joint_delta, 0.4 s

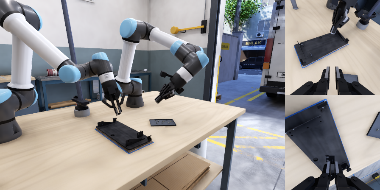R joints 44 12 120 152 100 68, 390 34 125, 36 11 -93, 39 89 26, 8. L joints -3 19 94 77 62 46, 527 199 181, -50 -50 -71, -81 56 17, 12. Camera 1067 -408 379, -72 66 -22, 67 74 0

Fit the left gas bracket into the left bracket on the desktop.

R458473508327407286492 L499473547567538219500
